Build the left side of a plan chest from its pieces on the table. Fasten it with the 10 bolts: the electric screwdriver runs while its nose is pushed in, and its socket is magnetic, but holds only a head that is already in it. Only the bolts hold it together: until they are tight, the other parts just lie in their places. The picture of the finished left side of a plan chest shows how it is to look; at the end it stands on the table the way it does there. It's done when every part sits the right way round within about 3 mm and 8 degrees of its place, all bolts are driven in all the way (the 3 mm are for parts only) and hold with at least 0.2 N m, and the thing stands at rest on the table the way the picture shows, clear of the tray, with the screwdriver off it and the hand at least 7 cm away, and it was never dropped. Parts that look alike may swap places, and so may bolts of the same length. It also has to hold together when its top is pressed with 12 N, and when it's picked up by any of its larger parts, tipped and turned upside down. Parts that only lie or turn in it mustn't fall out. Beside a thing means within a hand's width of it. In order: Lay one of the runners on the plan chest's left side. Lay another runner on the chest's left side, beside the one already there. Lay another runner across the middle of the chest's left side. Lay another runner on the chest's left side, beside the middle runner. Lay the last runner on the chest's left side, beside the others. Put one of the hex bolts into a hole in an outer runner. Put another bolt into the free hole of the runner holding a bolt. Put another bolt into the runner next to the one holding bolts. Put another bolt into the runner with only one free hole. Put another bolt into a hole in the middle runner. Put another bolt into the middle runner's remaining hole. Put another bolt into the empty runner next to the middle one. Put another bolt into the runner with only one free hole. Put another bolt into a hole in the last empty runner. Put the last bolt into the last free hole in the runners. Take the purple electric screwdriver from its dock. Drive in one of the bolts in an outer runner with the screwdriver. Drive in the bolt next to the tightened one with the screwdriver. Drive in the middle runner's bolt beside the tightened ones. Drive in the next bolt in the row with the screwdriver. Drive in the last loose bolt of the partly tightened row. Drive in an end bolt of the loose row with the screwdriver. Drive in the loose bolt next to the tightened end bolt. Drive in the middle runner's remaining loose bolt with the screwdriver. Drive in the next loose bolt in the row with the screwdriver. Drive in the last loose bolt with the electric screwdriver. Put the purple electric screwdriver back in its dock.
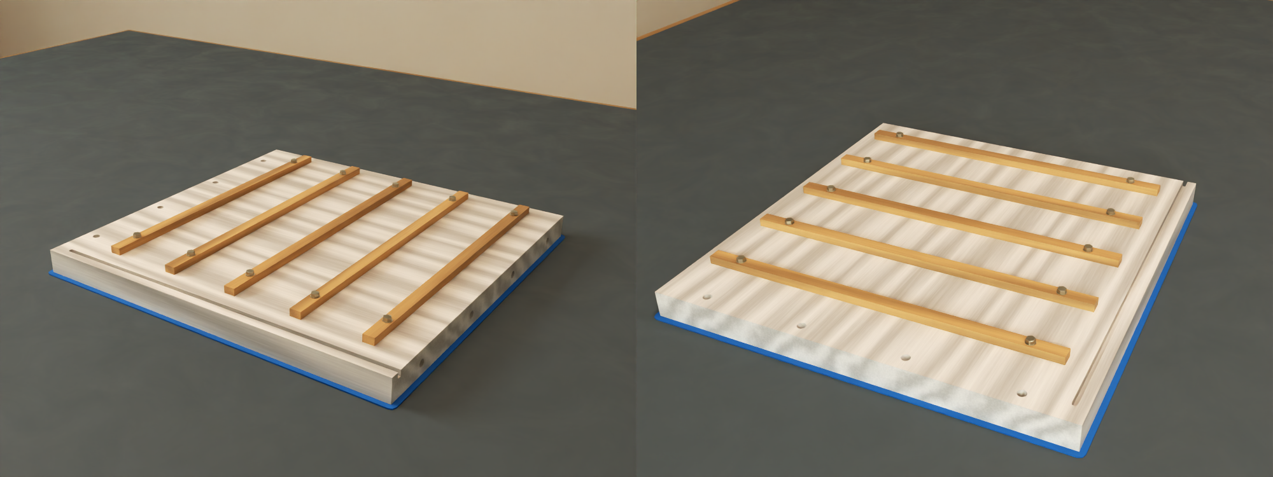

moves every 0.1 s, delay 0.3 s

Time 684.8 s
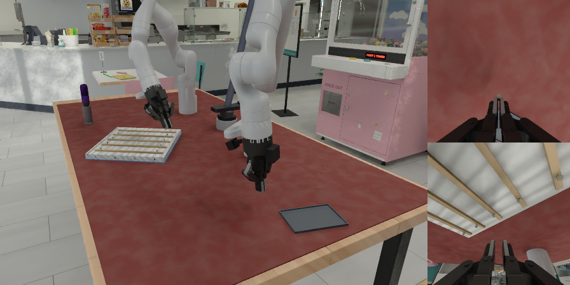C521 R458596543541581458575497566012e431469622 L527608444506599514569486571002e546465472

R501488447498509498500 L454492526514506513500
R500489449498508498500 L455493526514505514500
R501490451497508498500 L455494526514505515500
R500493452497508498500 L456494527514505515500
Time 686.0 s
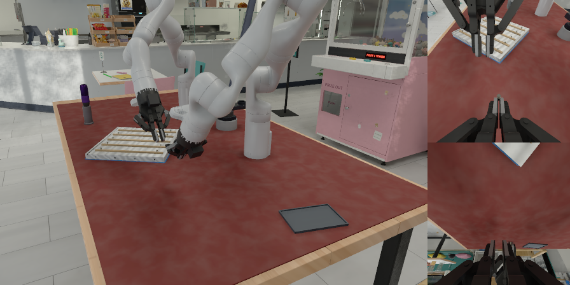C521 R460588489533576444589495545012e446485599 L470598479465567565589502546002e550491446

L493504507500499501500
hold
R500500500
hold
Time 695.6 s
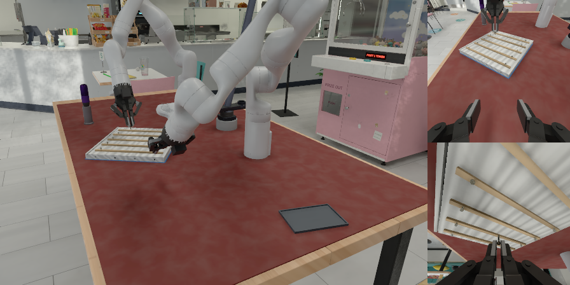C521 R417597557528582450590496544006e415468636 L463596482462563568589504545060e548493445

R479508538
R482510531501500500500
R490511520
R495509509501500500500
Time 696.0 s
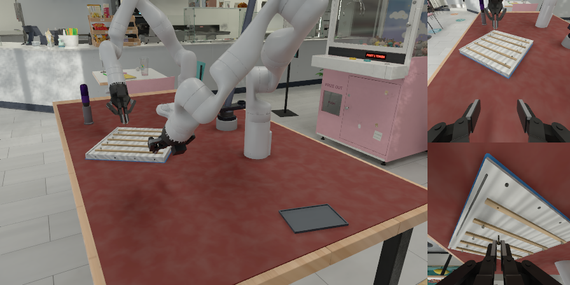C521 R406601578527583451590497544006e409467648 L463596482462563568589504545060e548493445

R499505501
R500503499
hold
hold
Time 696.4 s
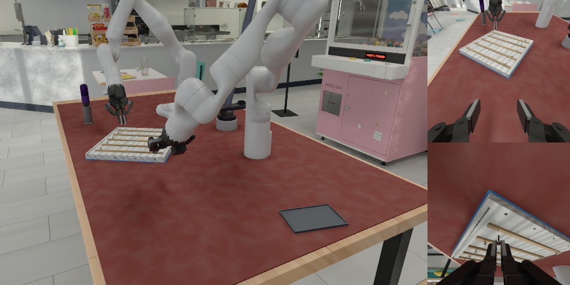C521 R403604583527584452590496544006e405469649 L463596482462563568589504545060e548493445

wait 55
R500501500500500499500
R500503499
R500504499500501498500
R500504499
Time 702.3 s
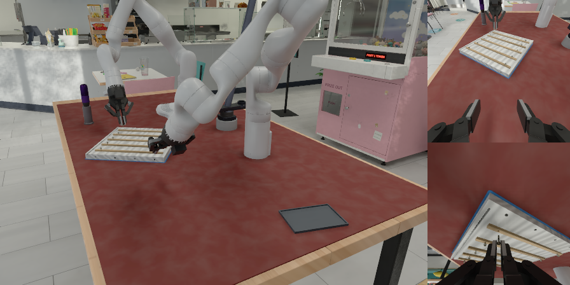C521 R403605583527584453590496544006e405470649 L463596482462563568589504545060e548493445

R500503500
R500502500
R500501500
R500501500
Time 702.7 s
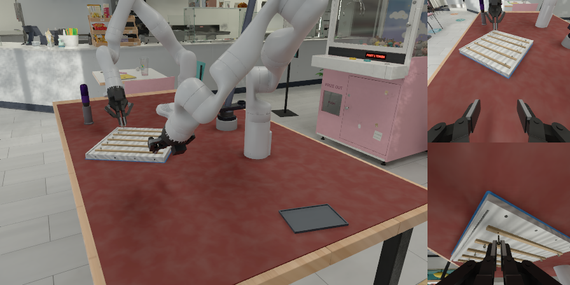C521 R403606582528583452590494543006e403471648 L463596482462563568589504545060e548493445

hold
hold
hold
hold
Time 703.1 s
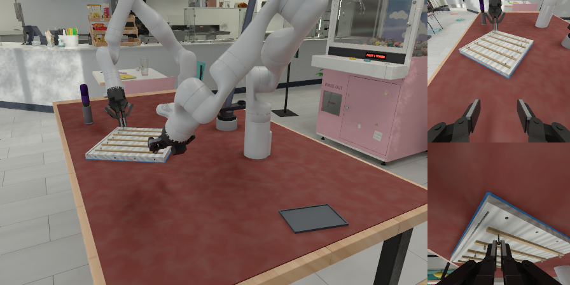C521 R403607582528583452590494543006e402471648 L463596482462563568589504545060e548493445

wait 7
R500501500
R500502500
R501503500
R500503500
hold
R500502500
R500502500
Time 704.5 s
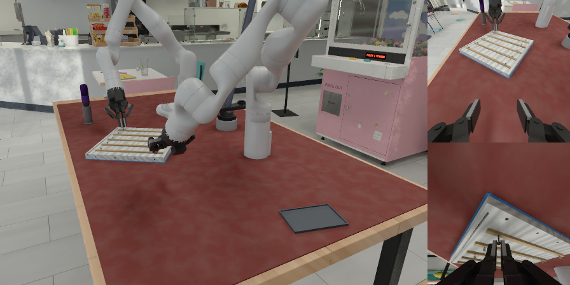C521 R403607582528583452590494543006e402472648 L463596482462563568589504545060e548493445

R500503500
hold
hold
hold
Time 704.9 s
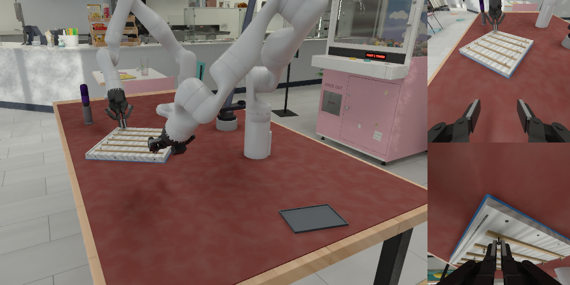C521 R403608582528583452590494543006e401473648 L463596482462563568589504545060e548493445

hold
Re503500496
hold
hold
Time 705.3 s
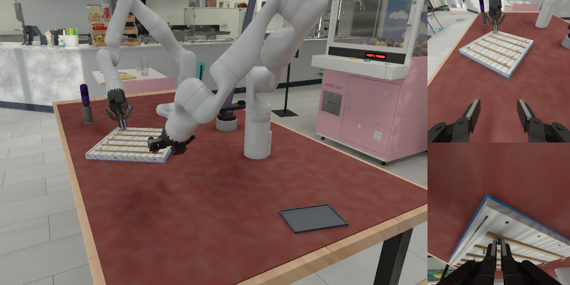C521 R403609582528583452590494543006e401473648 L463596482462563568589504545060e548493445

hold
hold
hold
hold
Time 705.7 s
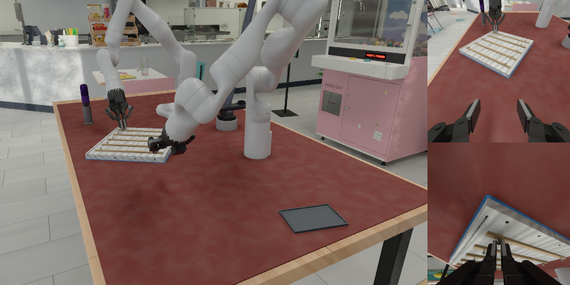C521 R403609582528583452590494543006e401473647 L463596482462563568589504545060e548493445

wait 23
R500500500500500500514
R500500500500500500506
hold
hold
hold
hold
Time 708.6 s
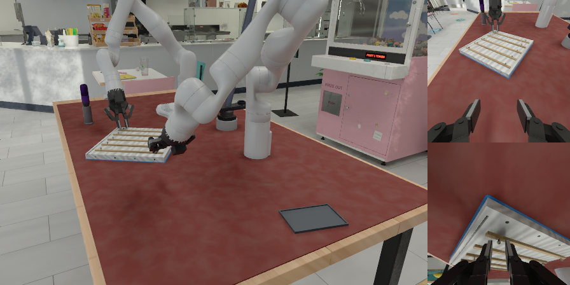C521 R403609582528583452590494543014e401473647 L463596482462563568589504545060e548493445

R500498501
R500495501
R495489504500500500540
R489482509501500500540
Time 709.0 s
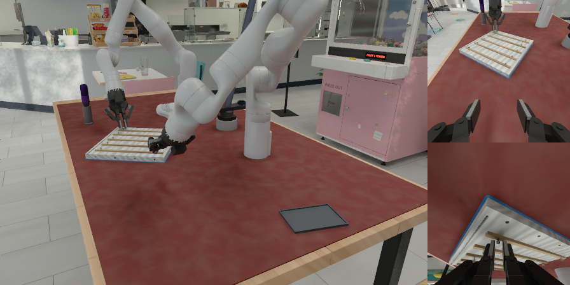C521 R403609582528583452590494543012e402473647 L463596482462563568589504545060e548493445

R479476515503500502540
R472474522507500504538
R468473526510500505500
R466471526511500505500
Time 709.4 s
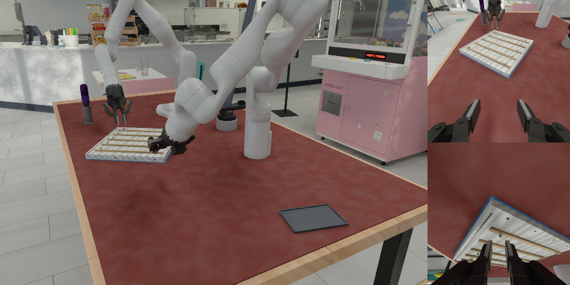C521 R399601586527584454590494543044e407468649 L463596482462563568589504545060e548493445

R465469527512499506500
R465469528512499506500
R465470528512500506500
R464471528512500506500
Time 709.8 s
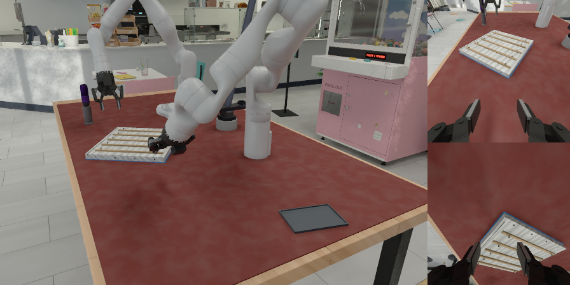C521 R385590597520592467591495542060e418461650 L463596482462563568589504545060e548493445

R464471527512500506500
R463471528512500506500
R463473527511499506500
R462475527511499505500
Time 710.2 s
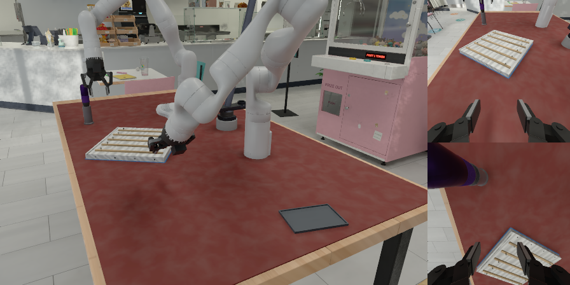C521 R372579608513597480591497541060e422459649 L463596482462563568589504545060e548493445

R464480526509500504500
R469488522506500503500
R478498516
R491505506
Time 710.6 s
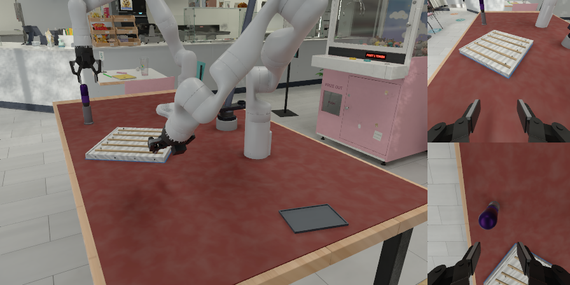C521 R355567620504600496591498541060e421460648 L463596482462563568589504545060e548493445

R499506502
hold
hold
hold
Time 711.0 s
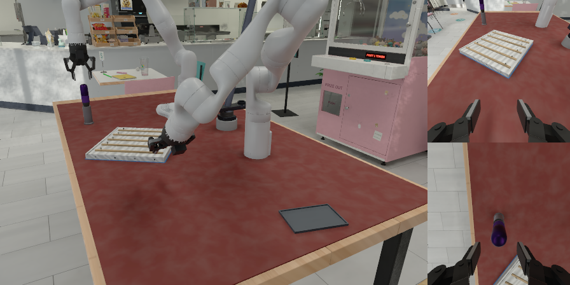C521 R349567625503600499591498541060e417462648 L463596482462563568589504545060e548493445

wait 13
R500501500
R500502499
R500505499
R500508498
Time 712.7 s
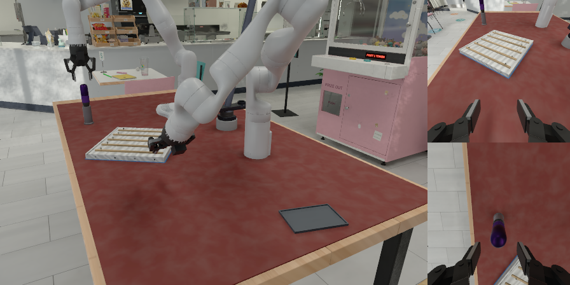C521 R349568624503600499591498541060e418462647 L463596482462563568589504545060e548493445

R501512499
R501514499
R500516499
R500518499
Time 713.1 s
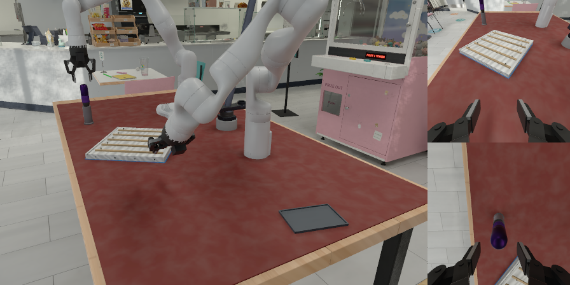C521 R349570624503600499591498541060e417463647 L463596482462563568589504545060e548493445

R500518500
R500517500
R500515500
R500513500
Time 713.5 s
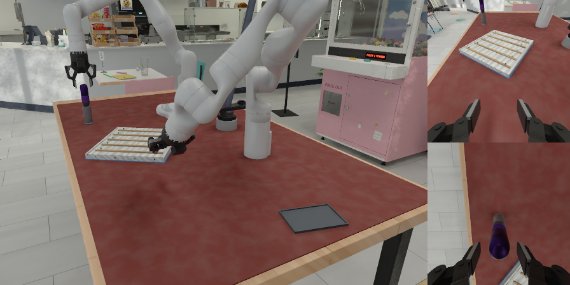C521 R350578624503600499591498541060e414465645 L463596482462563568589504545060e548493445

R501511501
R500507500
R500504500500500500460
R500502500500500500460
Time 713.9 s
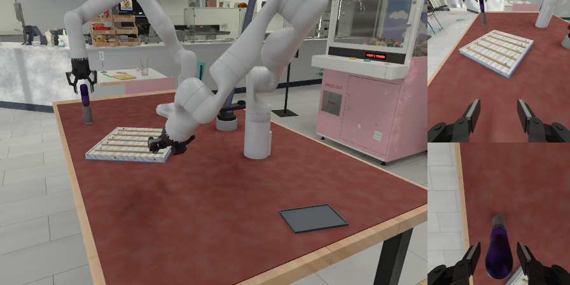C521 R350584624503600499591498541060e412466644 L463596482462563568589504545060e548493445

R500501500500500500460
R500500500500500500463
hold
R500500500
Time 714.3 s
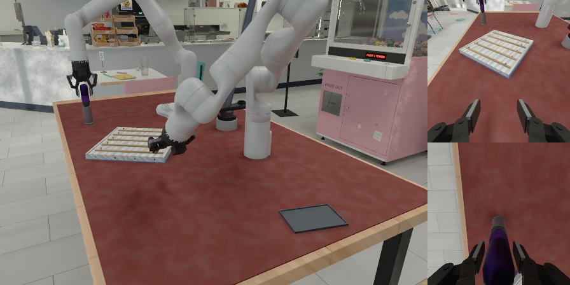C521 R350586624503600499591498541035e412467644 L463596482462563568589504545060e548493445

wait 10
R499498501
R498495502
R498486502
R499474502
R500461501
